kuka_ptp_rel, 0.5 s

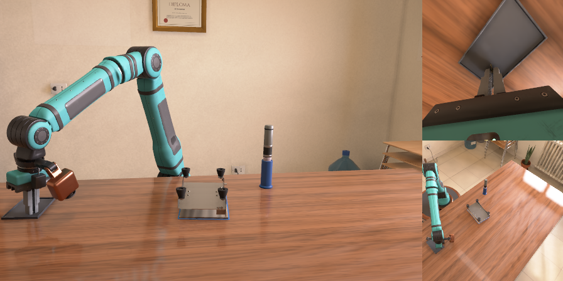R joints 62 17 99 -6 65 -83, 385 -655 17, -10 -4 -99, -41 91 0, 6. Base. Camera 1427 -802 418, -78 58 -21, 59 80 2

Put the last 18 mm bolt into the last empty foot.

PTP_REL {A1 0.01, A2 0.13, A3 -0.08, A4 0.00, A5 0.06, A6 -0.04}
GRIP(21.1)
